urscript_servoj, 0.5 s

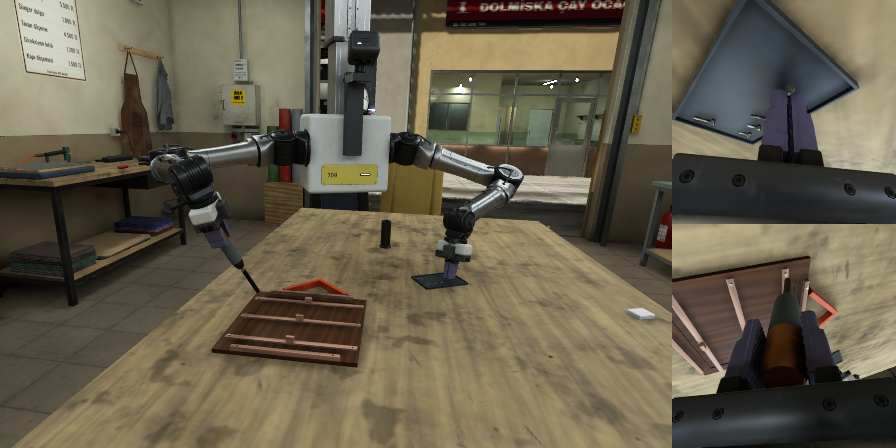R joints 68 72 -68 94 105 -98 -54, 454 -444 959, -23 30 -93, -94 19 29, 30. L joints 61 60 -92 122 59 -64 11, 405 239 786, 14 -17 -98, 83 56 3, 2. Torso joints 294. Base. Camera 1402 -413 1235, -93 26 -25, 26 96 2
servoj([1.1950, 1.2554, -1.1792, 1.6388, 1.8320, -1.7101, -0.9414]) # right
rq_move(174) # right
servoj([1.0696, 1.0435, -1.5990, 2.1313, 1.0359, -1.1088, 0.1882]) # left
rq_move(251) # left
set_torso([0.294])
set_base([0.000, 0.000, 0.0000])

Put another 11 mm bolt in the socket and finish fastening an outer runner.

servoj([1.3035, 1.1542, -1.1958, 1.8007, 1.7805, -1.7174, -0.8654]) # right
rq_move(255) # right
servoj([1.1607, 0.9059, -1.6148, 2.0971, 0.8959, -1.1063, -0.1155]) # left
rq_move(255) # left
set_torso([0.293])
set_base([0.000, 0.000, 0.0002])
